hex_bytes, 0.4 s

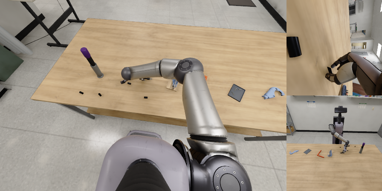R 5 559 413, 50 86 -4, 8 -1 100, 11, tips 13 23 104, 13 56 106, 5 37 62, -9 34 55. Base. Head 8 64. Camera 573, 0 90 44, 100 0 0

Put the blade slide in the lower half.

7DF8067648038B37FFDD5800800800800800800800800800800800800800800800800800
